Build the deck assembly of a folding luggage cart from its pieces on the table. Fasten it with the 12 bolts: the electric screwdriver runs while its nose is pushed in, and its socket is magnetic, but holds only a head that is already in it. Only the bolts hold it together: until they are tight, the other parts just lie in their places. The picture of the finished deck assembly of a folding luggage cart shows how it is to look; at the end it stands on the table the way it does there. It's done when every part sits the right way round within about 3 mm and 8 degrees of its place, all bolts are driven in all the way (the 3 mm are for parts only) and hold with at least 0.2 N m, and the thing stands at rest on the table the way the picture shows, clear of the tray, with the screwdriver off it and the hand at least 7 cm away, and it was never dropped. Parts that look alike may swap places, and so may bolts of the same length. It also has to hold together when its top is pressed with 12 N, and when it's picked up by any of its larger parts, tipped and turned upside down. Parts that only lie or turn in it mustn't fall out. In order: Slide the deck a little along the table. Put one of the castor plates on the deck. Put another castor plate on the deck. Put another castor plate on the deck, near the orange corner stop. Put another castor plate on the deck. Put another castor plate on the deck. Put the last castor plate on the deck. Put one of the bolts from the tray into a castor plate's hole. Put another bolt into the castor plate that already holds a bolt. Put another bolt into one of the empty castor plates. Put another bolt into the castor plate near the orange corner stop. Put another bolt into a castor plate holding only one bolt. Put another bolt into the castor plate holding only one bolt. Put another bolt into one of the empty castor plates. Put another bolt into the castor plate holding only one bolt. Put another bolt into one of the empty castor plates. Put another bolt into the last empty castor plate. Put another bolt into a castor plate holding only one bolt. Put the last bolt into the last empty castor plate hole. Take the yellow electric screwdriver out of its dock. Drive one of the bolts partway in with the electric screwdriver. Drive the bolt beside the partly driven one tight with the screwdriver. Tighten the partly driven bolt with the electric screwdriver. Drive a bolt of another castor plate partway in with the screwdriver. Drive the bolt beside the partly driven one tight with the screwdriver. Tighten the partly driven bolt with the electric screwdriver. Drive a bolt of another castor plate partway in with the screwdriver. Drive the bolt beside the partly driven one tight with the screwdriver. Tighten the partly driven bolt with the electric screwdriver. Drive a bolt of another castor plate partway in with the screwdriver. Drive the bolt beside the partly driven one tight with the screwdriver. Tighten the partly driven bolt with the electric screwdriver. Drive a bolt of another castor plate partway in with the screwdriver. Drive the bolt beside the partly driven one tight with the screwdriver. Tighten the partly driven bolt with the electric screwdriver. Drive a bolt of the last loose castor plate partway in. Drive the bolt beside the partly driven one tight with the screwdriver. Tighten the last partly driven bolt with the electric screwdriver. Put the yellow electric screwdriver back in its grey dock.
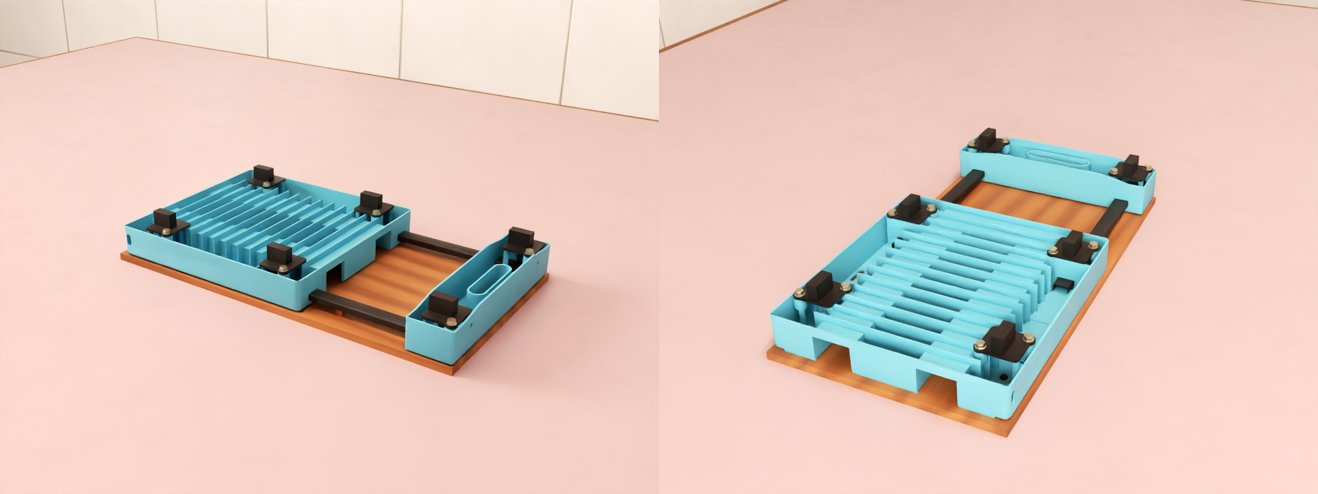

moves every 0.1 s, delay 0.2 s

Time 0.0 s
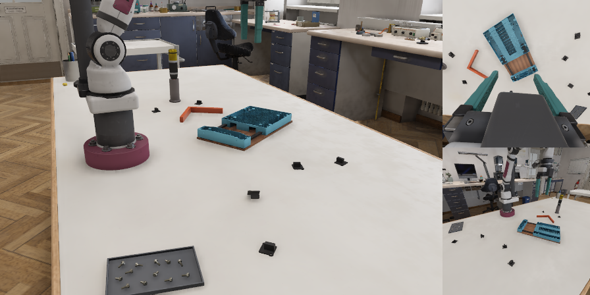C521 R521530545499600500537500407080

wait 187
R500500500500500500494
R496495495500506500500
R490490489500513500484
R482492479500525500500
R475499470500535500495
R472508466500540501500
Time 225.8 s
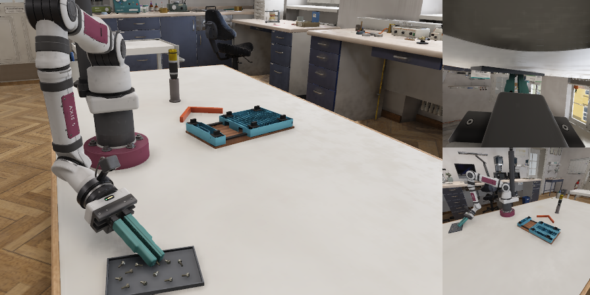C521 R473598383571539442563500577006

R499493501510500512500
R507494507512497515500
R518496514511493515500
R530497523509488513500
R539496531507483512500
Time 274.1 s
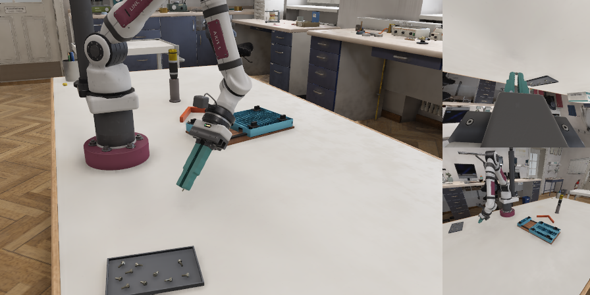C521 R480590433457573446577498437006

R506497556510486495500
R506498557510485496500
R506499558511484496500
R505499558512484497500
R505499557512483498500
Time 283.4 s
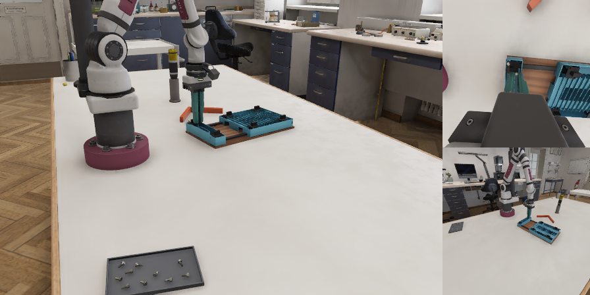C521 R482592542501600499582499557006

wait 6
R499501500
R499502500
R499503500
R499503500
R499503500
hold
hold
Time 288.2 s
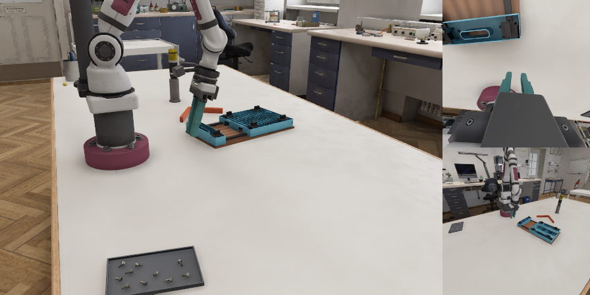C521 R478587501471595490534501406020

R498499473500542507500
R499500473501542507500
R500500473501541507500
R501500472502541506503
R501501471503542505500
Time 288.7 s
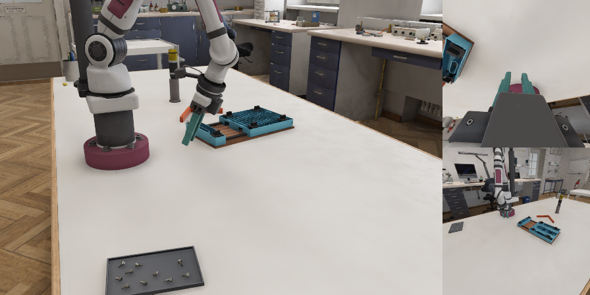C521 R477587489461591514467501406023

R502501470504542504500
R504502470505541504500
R505502469506541503500
R505502468506542502500
R506503466505542500504
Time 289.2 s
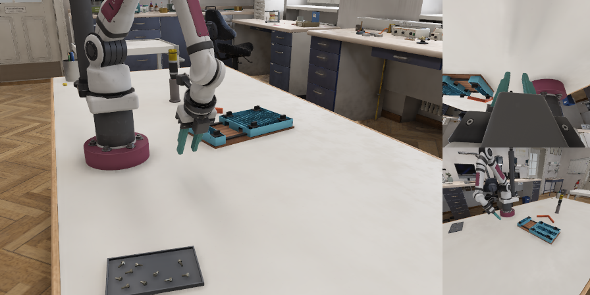C521 R478587472479584549408500461026

R507503464505541499500
R507503463506542499500
R506504462506542498500
R506505460505542496500
R507505457504542495500
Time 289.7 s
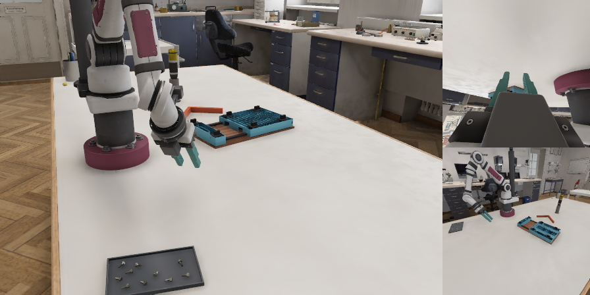C521 R481588457517578560404500527030

R506505455504543495500
R505504454503543495503
R504504454501542494500
R504504454500542494500
R502504454500541493495
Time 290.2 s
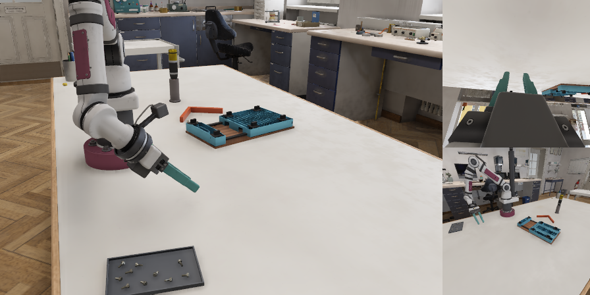C521 R485591433564569533455498589030

R501503456499539494500
R499503457498538494500
R498504458498538495500
R497504459497537495500
R495504459496537495500
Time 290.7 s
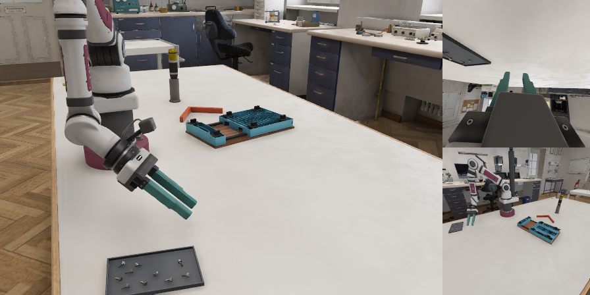C521 R486592410578560482524499597028

R494504459495537496500
R493504461495537497500
R495504470493529496500
R498503482489517494500
R499502492489508494500
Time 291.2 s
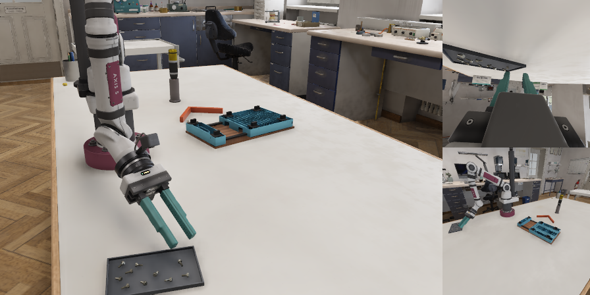C521 R483594389554552434578499563028

hold
hold
hold
hold
hold
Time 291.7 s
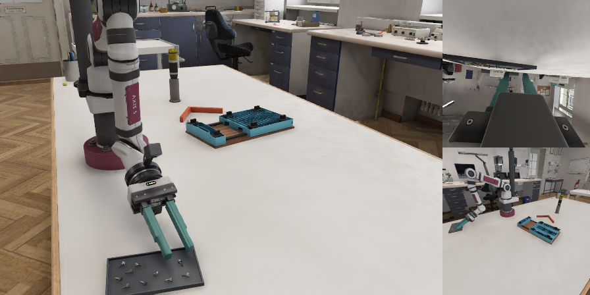C521 R483595384546540421587499550028

hold
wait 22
R500501500500500500495
R500503498
R501506495
R501508495500500500495
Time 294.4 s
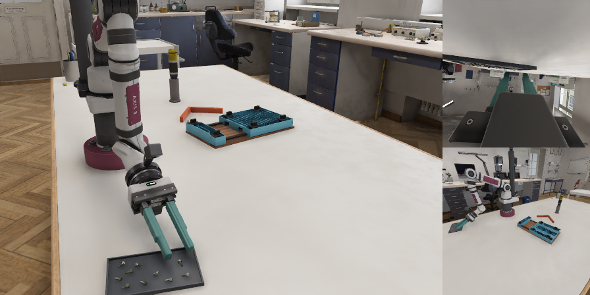C521 R483596384546540421587500550027

R501508498
R500505500500500500497
hold
hold
R500502500500500501495
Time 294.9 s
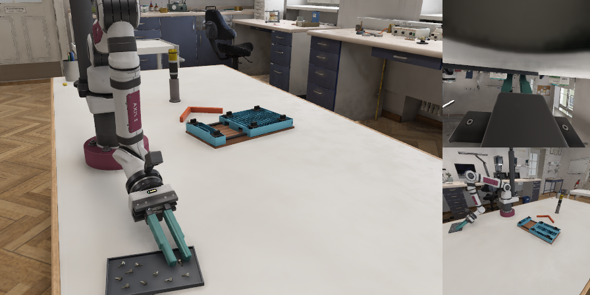C521 R483598382546539420587500550015

hold
R500502501501500500497
hold
R500502501501500501497
hold
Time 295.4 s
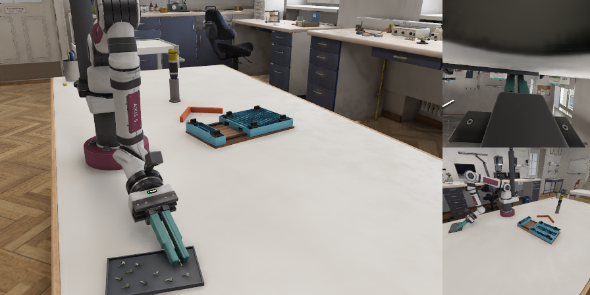C521 R483598382546539420587500550007

hold
hold
hold
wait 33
R500498501
R500493501
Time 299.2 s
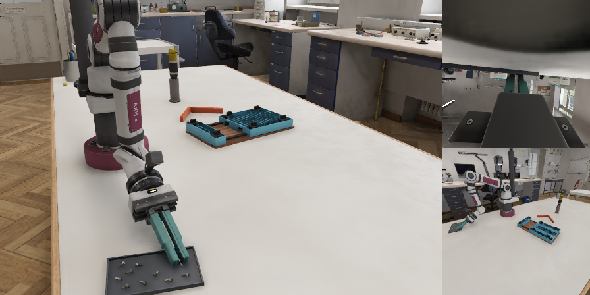C521 R483598382546539420587500550006

R502490502505499503500
R505490506510496506500
R516492519511489507500
R528495533508480506500
R534497543507474506500
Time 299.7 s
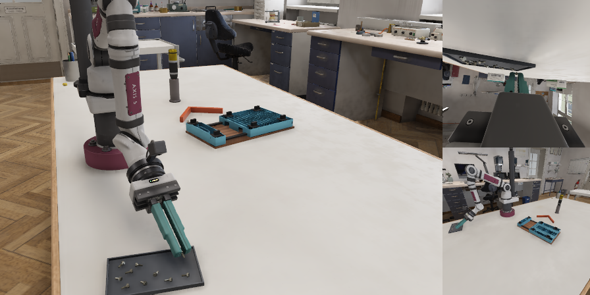C521 R485595384547549426585500553006

R535497548506471506500
R533496552506469507500
R531495554505468507500
R527495556504468507500
R522495558504467508500
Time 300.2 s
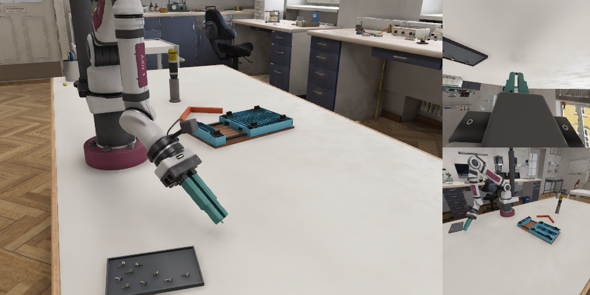C521 R502592408567563460551501586006

R516495560503465509500
R510496561502464510500
R505497562501463510500
R501497562499463511500
R498497561498462511500
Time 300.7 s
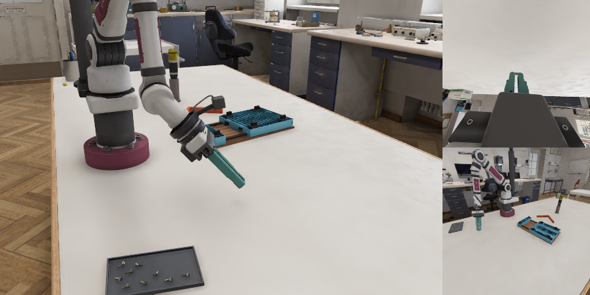C521 R511590438566575504494501600006

R497497560497462510500
R494498560495461510500
R492498559493461510500
R490498558492460509500
R488498556491460508500
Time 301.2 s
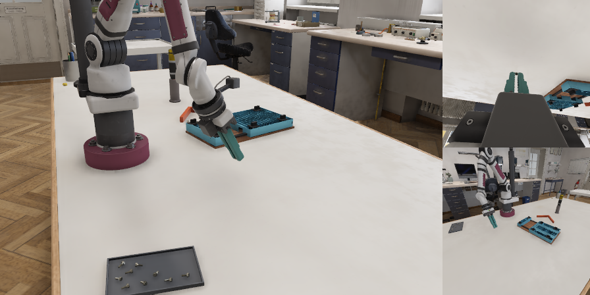C521 R510588469537588532433501574006

R484499554490460506500
R480499551488460505500
R475500546488460503500
R472500541487460501500
R468500537487460499500
